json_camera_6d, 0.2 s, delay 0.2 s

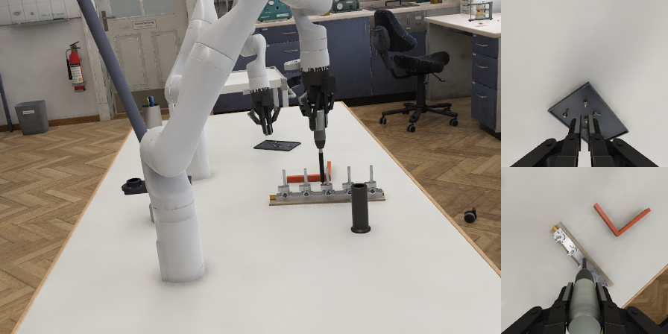R 182 -124 1592, 10 95 31, 73 -28 62, 32. L 63 -143 2203, 19 98 7, 93 -20 32, 8. Camera 623, -10 -94 -31
{"right": {"position": [0.182, -0.124, 1.592], "rotation": [-0.672, -0.165, 0.722, 0.734, -0.280, 0.619], "gripper": 0.032}, "left": {"position": [0.063, -0.143, 2.203], "rotation": [-0.326, -0.006, 0.945, 0.926, -0.202, 0.319], "gripper": 0.008}}

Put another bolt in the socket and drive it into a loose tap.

{"right": {"position": [0.184, -0.116, 1.594], "rotation": [-0.671, -0.165, 0.723, 0.735, -0.279, 0.618], "gripper": 0.022}, "left": {"position": [0.068, -0.117, 2.209], "rotation": [-0.348, 0.001, 0.937, 0.916, -0.211, 0.340], "gripper": 0.009}}
